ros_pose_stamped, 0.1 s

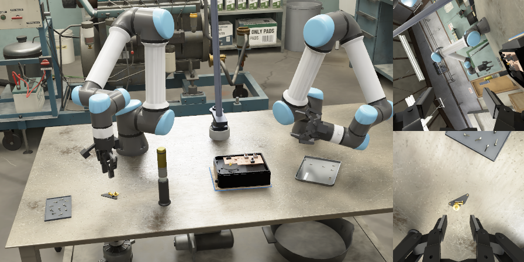R 453 -511 120, 0 1 -100, -86 -50 0, 43. L 354 253 205, -25 -93 27, 43 -35 -83, 85. Camera 2127 -376 1045, -90 11 -43, 14 99 -3
right_pose: {position: {x: 0.4532, y: -0.5111, z: 0.1195}, orientation: {x: -0.867, y: 0.499, z: 0.003, w: 0.002}}
right_gripper: {position: 0.0434}
left_pose: {position: {x: 0.3544, y: 0.2527, z: 0.2050}, orientation: {x: 0.232, y: 0.560, z: -0.789, w: 0.105}}
left_gripper: {position: 0.0854}

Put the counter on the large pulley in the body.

right_pose: {position: {x: 0.4544, y: -0.5115, z: 0.0865}, orientation: {x: -0.866, y: 0.499, z: -0.001, w: -0.002}}
left_pose: {position: {x: 0.3545, y: 0.2526, z: 0.2050}, orientation: {x: 0.232, y: 0.559, z: -0.789, w: 0.105}}
